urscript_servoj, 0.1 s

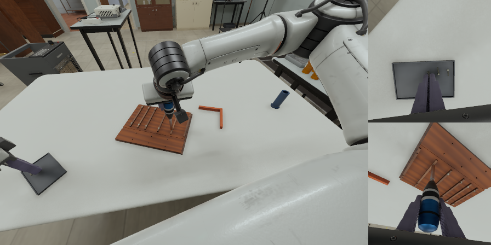R joints 106 28 -100 117 -111 84 -83, 495 -89 169, 53 -5 -84, 10 100 0, 37. L joints 52 61 -47 83 71 -96 -31, 482 445 26, 0 0 -100, 72 69 0, 2. Torso joints 287. Base. Head -20 50. Camera 143 -26 492, 60 -22 -77, -34 -94 0
servoj([1.8544, 0.4966, -1.7472, 2.0490, -1.9341, 1.4717, -1.4561]) # right
rq_move(181) # right
servoj([0.8989, 1.0576, -0.8164, 1.4534, 1.2464, -1.6724, -0.5481]) # left
rq_move(252) # left
set_torso([0.287])
set_base([0.000, 0.000, 0.0000])
set_head([-0.3480, 0.8742])

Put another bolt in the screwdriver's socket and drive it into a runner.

servoj([1.8505, 0.4976, -1.7500, 2.0569, -1.9410, 1.4721, -1.4481]) # right
rq_move(200) # right
servoj([0.8983, 1.0582, -0.8162, 1.4543, 1.2466, -1.6720, -0.5478]) # left
rq_move(255) # left
